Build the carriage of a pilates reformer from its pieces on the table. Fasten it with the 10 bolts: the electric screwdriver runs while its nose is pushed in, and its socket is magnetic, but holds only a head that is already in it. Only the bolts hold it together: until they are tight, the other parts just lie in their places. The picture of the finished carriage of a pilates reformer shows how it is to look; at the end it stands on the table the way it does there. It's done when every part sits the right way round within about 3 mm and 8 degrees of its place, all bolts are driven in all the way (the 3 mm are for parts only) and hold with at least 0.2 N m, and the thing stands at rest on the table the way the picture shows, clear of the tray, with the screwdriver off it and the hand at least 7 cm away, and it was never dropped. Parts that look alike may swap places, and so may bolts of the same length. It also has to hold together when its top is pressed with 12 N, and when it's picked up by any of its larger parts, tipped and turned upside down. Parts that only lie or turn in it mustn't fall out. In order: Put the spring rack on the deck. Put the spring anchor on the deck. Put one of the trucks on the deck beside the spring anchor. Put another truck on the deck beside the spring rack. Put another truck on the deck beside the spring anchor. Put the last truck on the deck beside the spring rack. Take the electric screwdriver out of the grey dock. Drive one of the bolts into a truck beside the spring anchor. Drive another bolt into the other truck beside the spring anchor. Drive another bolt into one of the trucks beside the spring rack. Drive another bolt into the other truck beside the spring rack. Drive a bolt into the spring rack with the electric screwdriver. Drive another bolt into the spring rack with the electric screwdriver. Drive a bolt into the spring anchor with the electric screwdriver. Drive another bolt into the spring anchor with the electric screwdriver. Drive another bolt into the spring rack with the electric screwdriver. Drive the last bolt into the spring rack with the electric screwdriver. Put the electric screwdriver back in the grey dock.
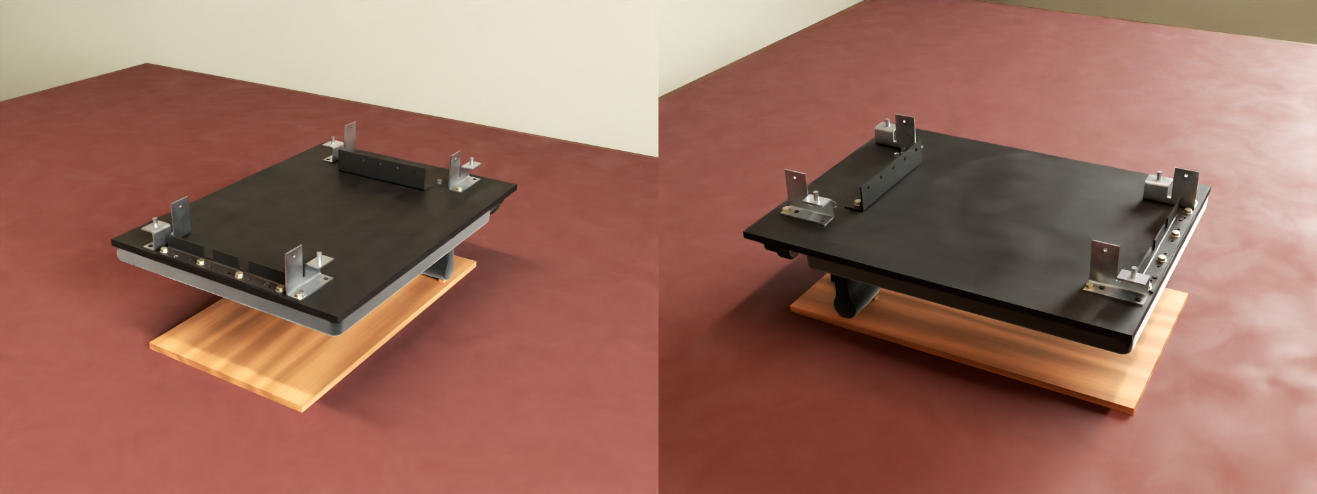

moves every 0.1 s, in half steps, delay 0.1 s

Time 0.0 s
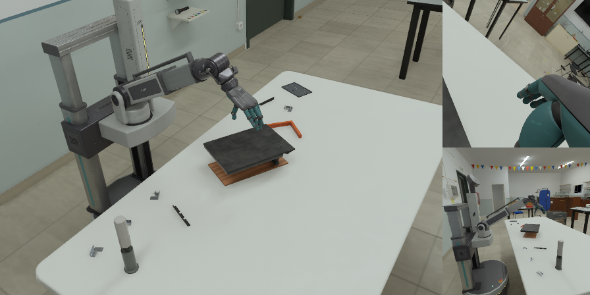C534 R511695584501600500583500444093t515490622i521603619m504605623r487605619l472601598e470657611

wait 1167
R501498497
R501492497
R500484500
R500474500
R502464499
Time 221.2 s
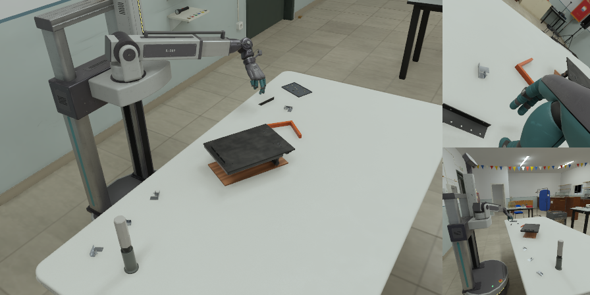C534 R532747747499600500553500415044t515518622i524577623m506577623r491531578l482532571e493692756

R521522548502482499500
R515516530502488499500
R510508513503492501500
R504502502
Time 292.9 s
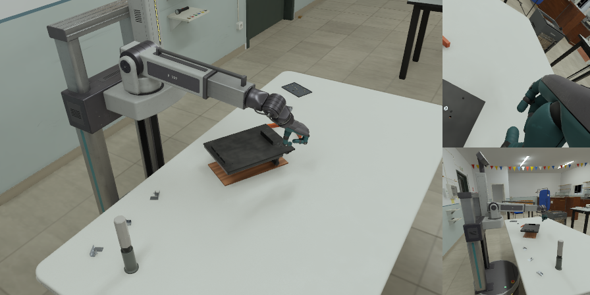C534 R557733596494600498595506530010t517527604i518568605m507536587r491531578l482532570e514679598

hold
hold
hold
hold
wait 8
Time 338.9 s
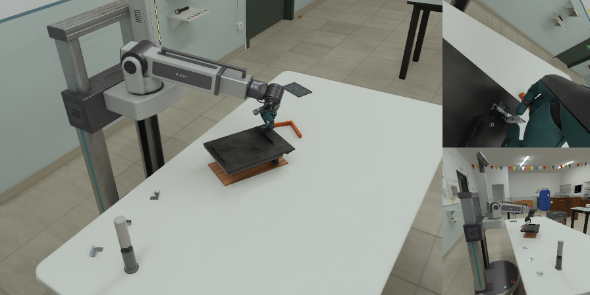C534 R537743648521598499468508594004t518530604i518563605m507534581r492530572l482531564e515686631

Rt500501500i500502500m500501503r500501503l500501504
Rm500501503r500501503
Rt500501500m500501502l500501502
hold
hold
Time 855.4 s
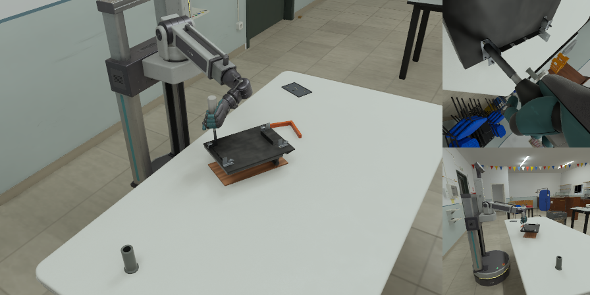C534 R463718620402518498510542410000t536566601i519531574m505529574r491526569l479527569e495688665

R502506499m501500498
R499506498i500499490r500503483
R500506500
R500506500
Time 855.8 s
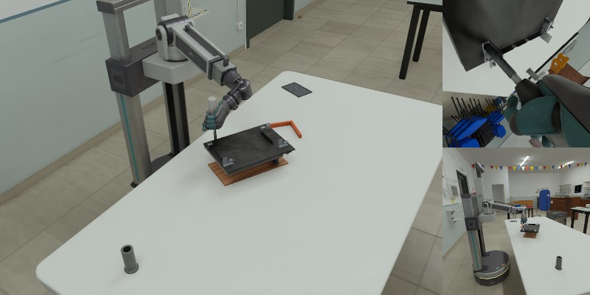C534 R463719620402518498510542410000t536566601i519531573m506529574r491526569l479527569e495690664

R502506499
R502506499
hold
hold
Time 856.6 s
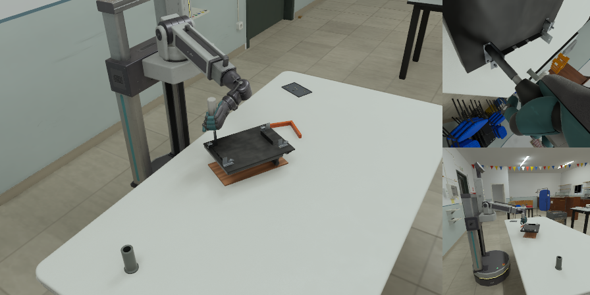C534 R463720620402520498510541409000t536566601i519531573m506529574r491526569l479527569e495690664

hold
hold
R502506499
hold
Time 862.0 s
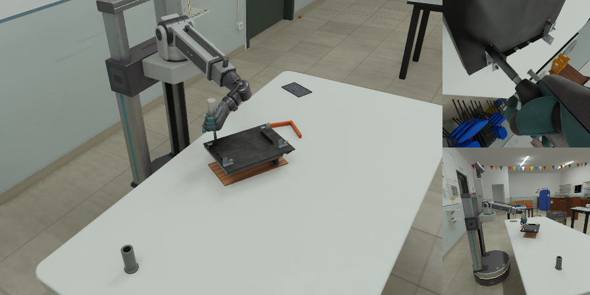C534 R463721620402520498511541410000t536565602i519531574m506529574r492526569l479527569e495691664

R503496498
R502494499
R502494499
R502492499l502500486
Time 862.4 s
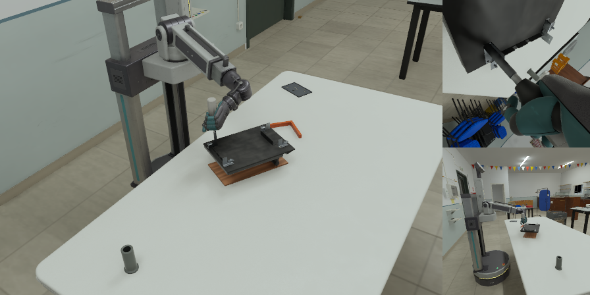C534 R463720620402519498510542410000t536565602i519532574m506529574r492526569l479527569e495690664

R502490499
hold
Rl503501485
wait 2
Rm500499498
hold
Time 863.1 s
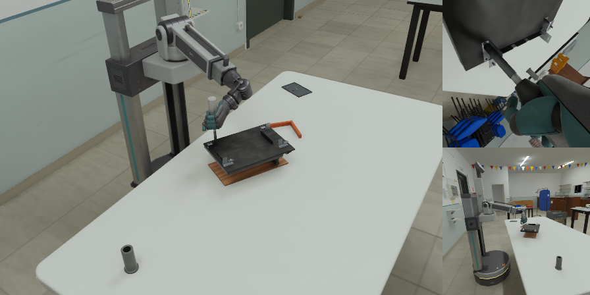C534 R463719620402518498510542410000t536565602i519531574m506529574r492526569l479527569e495689664

Rl503501485
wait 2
R500494500
R498490501
R499482503
R500474504
R504460507m499500498
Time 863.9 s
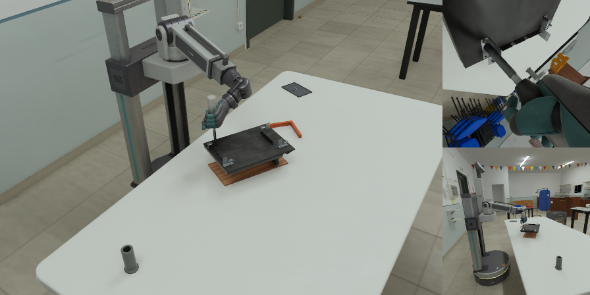C534 R463717620402518498510542410000t536565602i519531574m506529574r492526569l479527569e495688665

R509452511
R521462525
R531480538m500500498
R530490536
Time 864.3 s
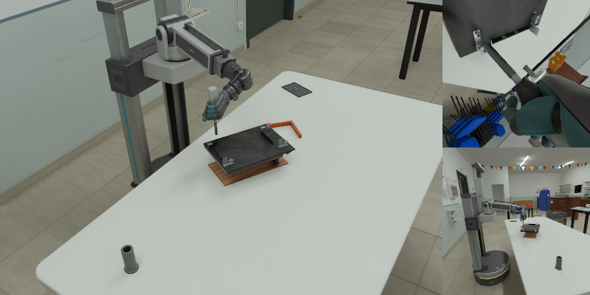C534 R465709623402519497510542410000t536565602i519531574m505529574r492526569l479527569e496681668

R521494525l504501485
R512498514
hold
hold
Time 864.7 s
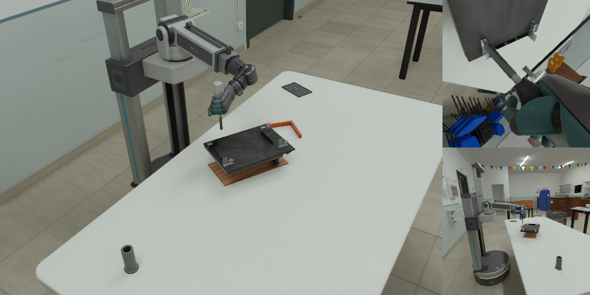C534 R470707629402518497510542410000t536565602i519531574m505529574r492526569l480527569e500680673

Rm501500498
Rl503501484
hold
Rt498506497l503500485
hold
hold
hold
Rm500500498
Rr499503483
hold
hold
hold
Rt498506496
Rr500503483
Rl503501484
hold
hold
Rm499500498
hold
hold
hold
hold
hold
Rm501500498
hold
hold
hold
hold
hold
hold
Rt497506497i500498490r501503483
hold
hold
Rr500503483
Ri500499490
hold
hold
hold
hold
hold
hold
Ri501499490m499500498
hold
hold
hold
hold
Rm501500498
Rt498506496
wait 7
Rr499503483
hold
hold
hold
hold
Rr500503483
hold
hold
Rm499501499
hold
hold
Rm500500498
hold
hold
hold
Rm501499498
Rl504501484
hold
hold
hold
Rr500503483
hold
Rl503500484
hold
Rt497506497i500500490
Rl504501484
Rl503501484
hold
hold
hold
Rm500500498
hold
Ri501499491r501503483
hold
hold
Rr500503483
hold
hold
hold
Rt498506496
hold
hold
hold
Rm499499498
hold
hold
hold
hold
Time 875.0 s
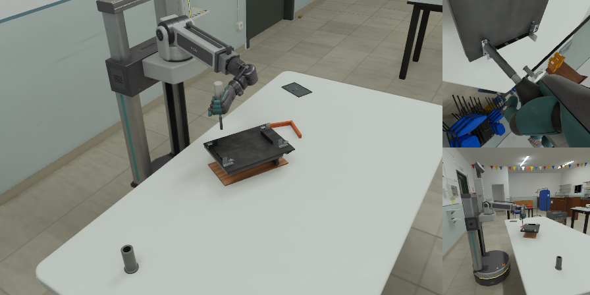C534 R470707629402518498510542410000t536565601i519531574m506529574r492526569l479527569e500680673

Rm501500498
hold
hold
hold
hold
hold
hold
Rr499503483
hold
hold
hold
Rr500503483
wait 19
Rr501503483
hold
hold
Ri500498491m500501498r500503483
hold
hold
hold
Rm500500498l504501484
hold
Ri501499491
Rm500499498
hold
hold
hold
R504500500500500496500l503500484
R513502499499498491500
R525506499499494487500
R538510501498492480500
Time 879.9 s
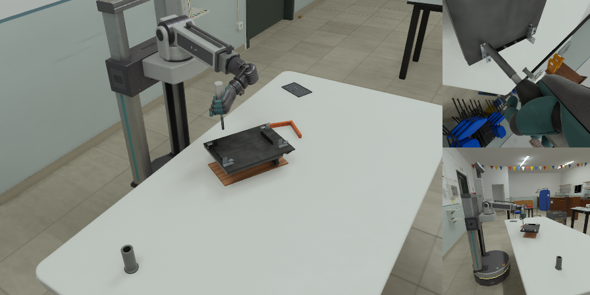C534 R472708629402522496512541410000t536565601i519531574m505529574r492526569l479527569e500679673

R550514503496490472500
R561518509496488465500
R568522514497488463500m501500498
R573524518499490462500
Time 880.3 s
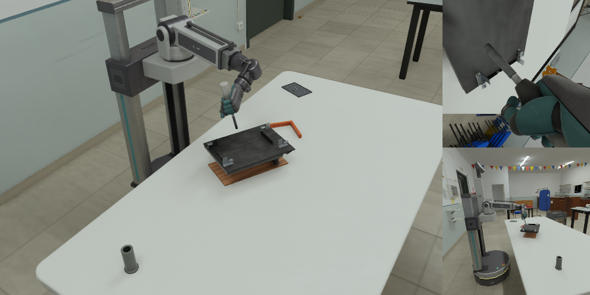C534 R483712631409540488527535410000t536565601i519531574m505529574r492526569l479527569e503677677

R576528523500492461500
R577530529504494459500r499503483
R579530533506496458500
R581528536507498459500
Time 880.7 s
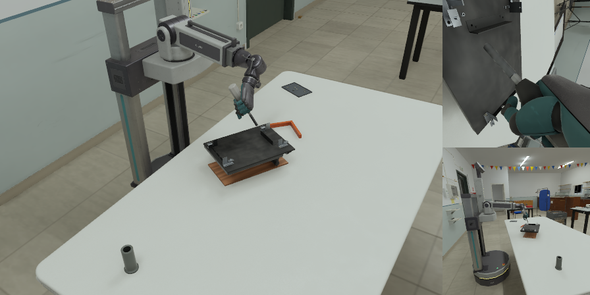C534 R500719636424563484540526412000t537565601i519531574m506529574r492526569l479527569e506675683

R582528543509500460500
R581528548511500459500i500499490
R580526551514502460500m500500498r500503483
R579524553515504461500
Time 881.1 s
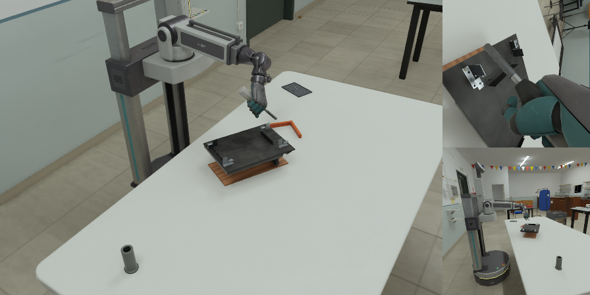C534 R518726646445582488546519413000t536565601i519531574m506529574r491526569l479527569e510675688

R580524558517504462500
R578522563518506464500
R578520568521508465500m500500498
R575518570522508466500l504501485
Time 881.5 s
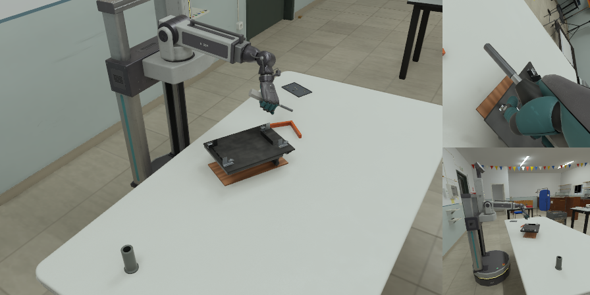C534 R535732659467594500547517413000t536565601i519531574m506529574r492526569l479527569e515676694

R572518572525510467500
R568516574527510471500
R566514578528512472500
R565514580529514474500l503501484
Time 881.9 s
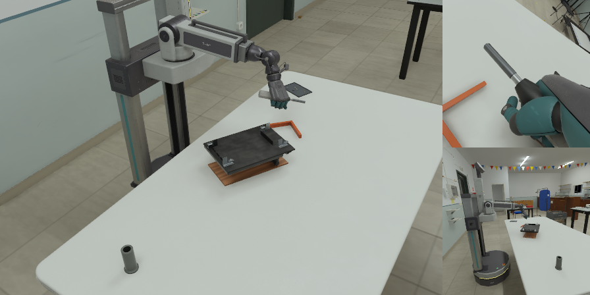C534 R551736675489598518545521413000t536565601i519531574m506529574r492526569l480527569e519678700

R560512581531514478500
R554510582532514479500
R549510585534514483500m499500498
R546510587535514484500
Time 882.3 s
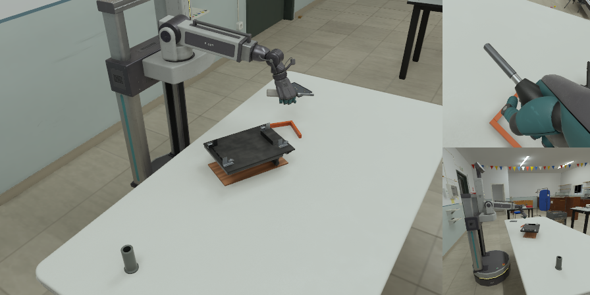C534 R564739694507592539540533415000t536565601i519531574m506529574r492526569l479527569e524680706

R543508586536516486500
R538508586536516491500
R534506587535516493500r501503483
R531506586536516495500i501499490m501499498
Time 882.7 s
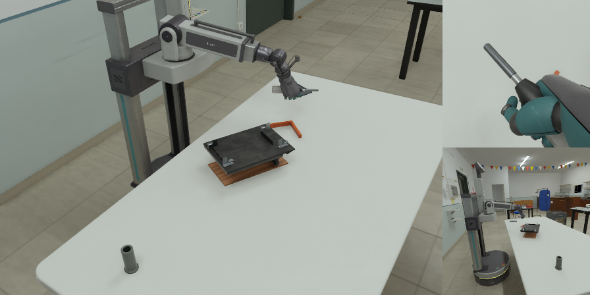C534 R573740714519578559534551421000t536565601i519531574m505529574r492526569l479527569e527683713

R527506586536514498500
R524506585538514501500
R521506585537514504500r500503483
R516504583536514507500
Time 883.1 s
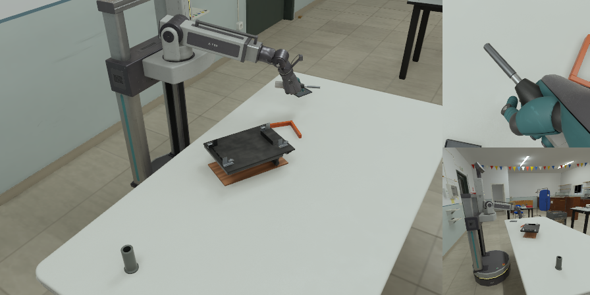C534 R580741733528561575527570433000t536565601i519531574m506528574r492526569l479527569e531687720

R511504584537514509500l503500485
R508504581537512511500
R507502579535512512500t497506497m500500498l503501484
R504502579534512515500i501500490l503500485
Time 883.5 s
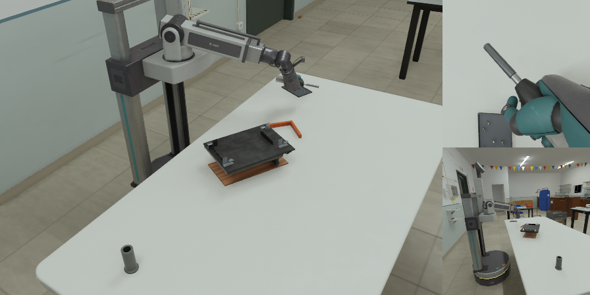C534 R582742752533542585516586452000t536565601i519531574m506528574r492526569l479527569e534692727

R498504577535510517500
R496504576533508518500
R495504575533508520500
R493506571532506523500
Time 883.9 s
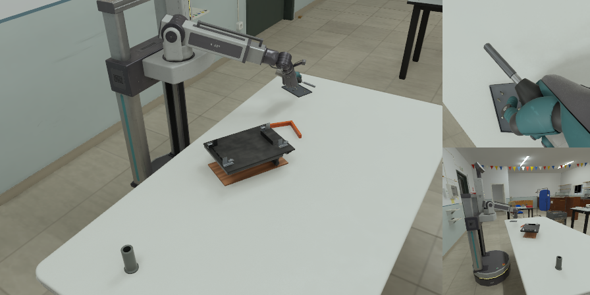C534 R583742769536524590502596473000t536565602i519532573m505529574r492526569l479527569e537696734

R489506569530504524500
R486508568528504525500
R483508563527502526500
R483508551523500524500l504501485
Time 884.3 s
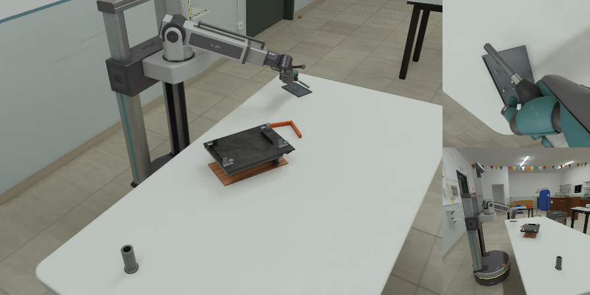C534 R580744784537510592485599495000t536565602i519532573m505529574r492526569l479527569e539702741

R485508539517498518500
R490506527512498514500m500501499
R493502516508498509500i500499491
R497500506l504501484
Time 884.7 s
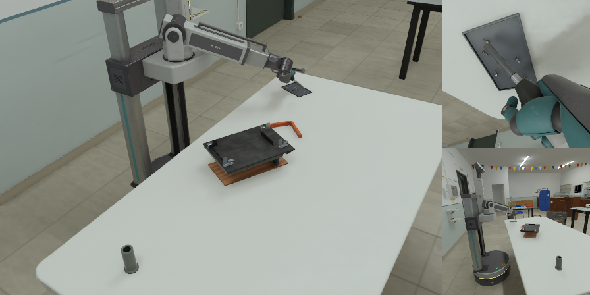C534 R578745792536503593473596507000t536565602i519532573m505529574r492526569l480527569e541707745

Rl503501484
hold
R501498497499500503500l503500485
Rm500500498
Ri501499491
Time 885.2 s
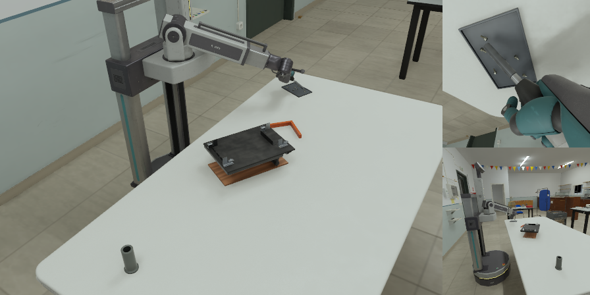C534 R578745793535502594472596508000t536565602i519532573m505529574r492526569l479527569e541708746

Rt498506496m501499498
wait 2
R501498497497500502500
Ri501498491m500500498
Rr499503483
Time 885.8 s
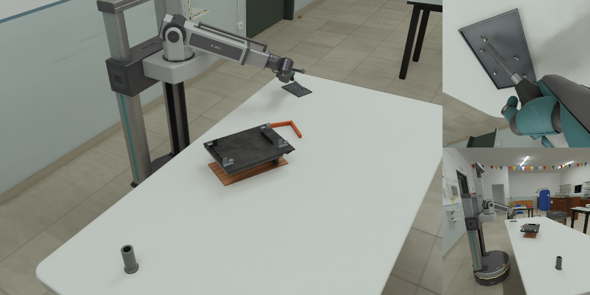C534 R578745793535503594471596507000t536566601i519532573m506529574r492526569l479527569e541707746

hold
hold
R499498498
hold
Rm499500498r500503483
hold
hold
Rt498505497
hold
hold
Ri500499490m501500498
Rl503501485
hold
hold
hold
hold
hold
hold
Rm500500498
hold
hold
Rr501503483
hold
hold
hold
Rr500503483
Ri501498490
hold
hold
hold
hold
Rl504501484
hold
hold
Rl503501484
Rm499500498l503501485
hold
hold
Rl504501484
hold
Rm501500498
Rr499503483l503500485
hold
Rt497506497
Ri500499491
hold
Rr500503483l503501485
hold
hold
Ri501499491
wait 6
Rm500500499
Rt498506497l504501484
Rl503501484
hold
Rl503500485
Rt498506496r501503483l503501485
hold
hold
hold
Rr500503483
Rl503501484
Rm500499498
hold
hold
hold
Rm500500498
hold
hold
hold
hold
R502502499
R500508500
R500510500
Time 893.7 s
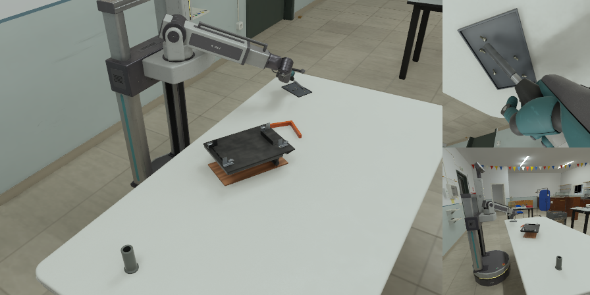C534 R578746793535503594471596507000t537565602i519531574m505529574r492526569l479527569e542707746

R500510500
R499506498
hold
Rr499503483
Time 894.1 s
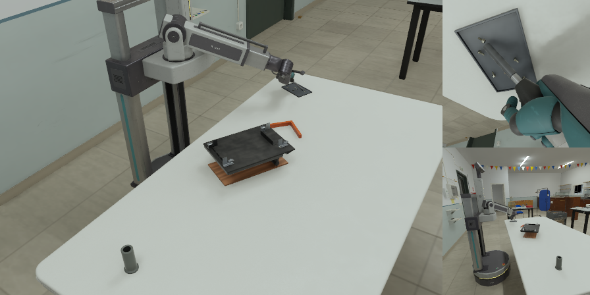C534 R578748793535503594471596508000t537565602i519531574m505529574r492526569l479527569e542709746

Rm500501498
hold
hold
hold
Rr500503483
Rm500500498
hold
hold
hold
Rm500499498
Rl504501484
hold
hold
hold
Rl503501484
Rl503501485
Rt497506497
hold
hold
hold
Rr501503483
Rl503500485
hold
Rl504501484
Rr500503483l503501484
Rt498506496
hold
hold
Rm501500499
hold
hold
hold
Rm500500498
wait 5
Rm499500498
hold
R505502497498498501500
R511504496r499503483
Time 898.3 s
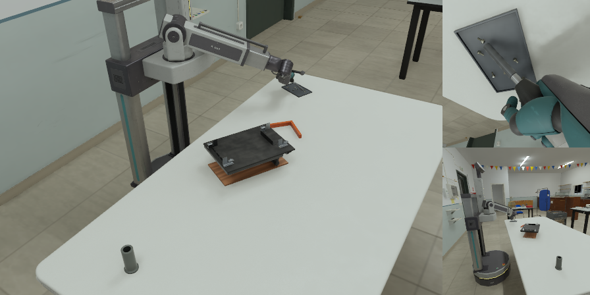C534 R578748793535503594471596507000t536565602i519531574m505529574r492526569l479527569e542709746

R510504497
hold
hold
Rm501500498r500503483
hold
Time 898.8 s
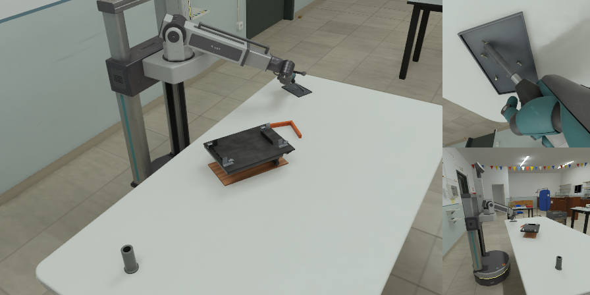C534 R579749793534504594471596507000t536565602i519531574m506529574r492526569l479527569e543710746

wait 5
Rl504501484
hold
hold
hold
hold
R501500497m500500498
R501504497
R501506497t497506497
R501504497
R502502496
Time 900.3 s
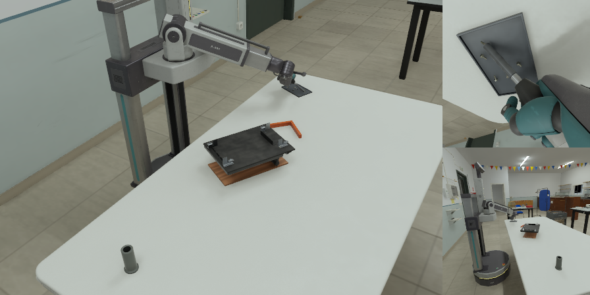C534 R579750793534503594471596507000t536565602i519531574m506529574r492526569l480527569e544711746

Rm499500499
R501500497500500500500r501503483
hold
Rl503501485
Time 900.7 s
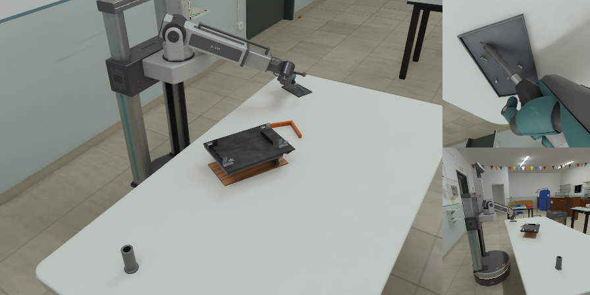C534 R579750793534503594472596507000t536565602i519531574m505529574r492526569l479527569e544711746

hold
Rm501500498
Rr500503483
hold
hold
Rt498506496
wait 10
Rl502501485
hold
Rl502500485
hold
hold
Rl503500485
hold
Ri500499491
Rm499500498
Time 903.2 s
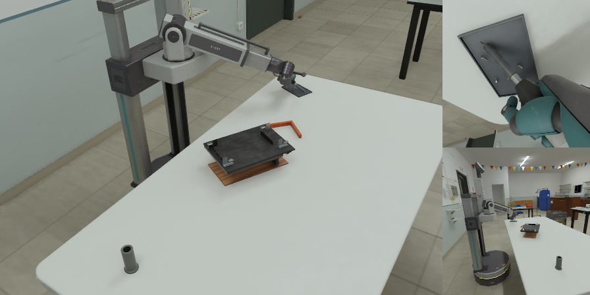C534 R579750793534503594472596507000t536565602i519531573m505529574r492526569l479527569e544712746

Rl503500484
hold
Rm500500498l504500484
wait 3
Ri501499491m501500498r499503483
hold
R500500496499496503500
R499500491499488503500
R498500485499482503500r500503483l503501484
R496500481501478502500l504501484
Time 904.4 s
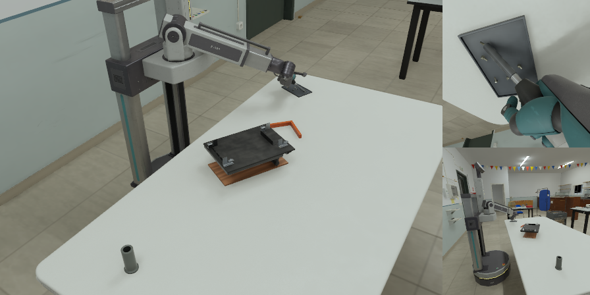C534 R579751792531504595472596505000t536565602i519531573m506529574r491526569l479527569e545712745

R494500478501474502500
R494498478499470503500l503501484
R494498478499468503500
R498498476499468503500
